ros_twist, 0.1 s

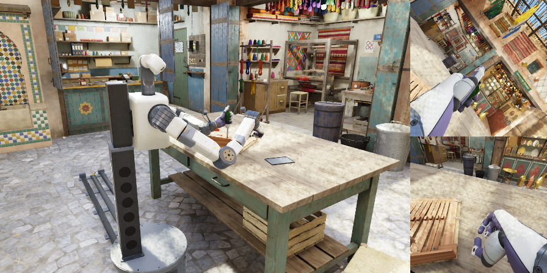R 660 -62 113, -8 49 -86, 99 17 0, 1, tips 17 35 106, 18 59 108, 6 43 74, -10 40 66, -21 39 60. L 620 65 231, 78 -59 22, -56 -81 -16, 0, tips 68 -94 79, 21 -46 88, 5 -39 81, -11 -36 77, -29 -45 78. Base. Camera -282 -1467 609, 39 88 -28, 91 -41 -1

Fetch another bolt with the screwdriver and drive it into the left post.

right_twist: {linear: {x: 0.000, y: 0.000, z: 0.000}, angular: {x: 0.00, y: 0.00, z: 0.00}}
right_gripper: {position: 0.001}
right_thumb: {thumb_x: 0.000, thumb_y: 0.000, thumb_z: 0.000}
right_index: {index_x: 0.000, index_y: 0.000, index_z: 0.000}
right_middle: {middle_x: 0.000, middle_y: 0.000, middle_z: 0.000}
right_ring: {ring_x: 0.000, ring_y: 0.000, ring_z: 0.000}
right_little: {little_x: 0.000, little_y: 0.000, little_z: 0.000}
left_twist: {linear: {x: -0.016, y: -0.004, z: -0.060}, angular: {x: 0.00, y: 0.00, z: 0.00}}
left_gripper: {position: 0.000}
left_thumb: {thumb_x: 0.000, thumb_y: 0.000, thumb_z: 0.000}
left_index: {index_x: 0.000, index_y: 0.000, index_z: 0.000}
left_middle: {middle_x: 0.000, middle_y: 0.000, middle_z: 0.000}
left_ring: {ring_x: 0.000, ring_y: 0.000, ring_z: 0.000}
left_little: {little_x: 0.000, little_y: 0.000, little_z: 0.000}
cmd_vel: {linear: {x: 0.000, y: 0.000}, angular: {z: 0.00}}
